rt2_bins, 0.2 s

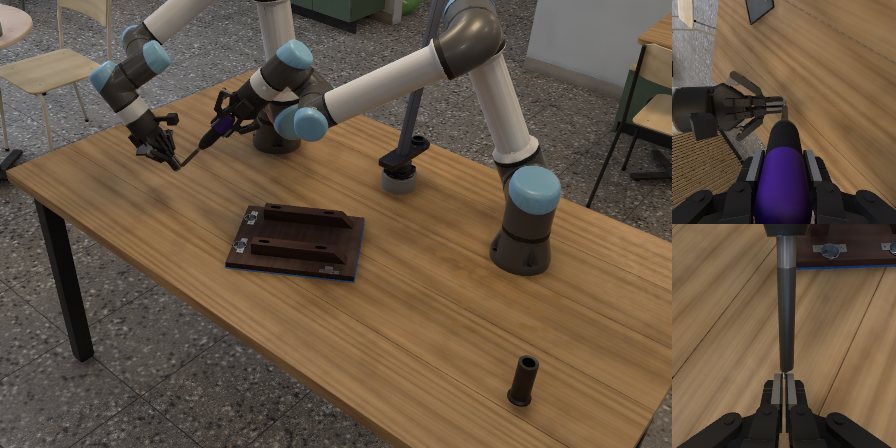R 463 -412 868, -28 50 -82, 87 50 0, 2. L 390 -286 996, 35 -57 -74, -37 64 -67, 31. Camera 1465 943 1866, -63 -50 -59, -64 77 4

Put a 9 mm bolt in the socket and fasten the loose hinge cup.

0 129 129 129 128 128 128 255 128 128 128 128 128 128 192
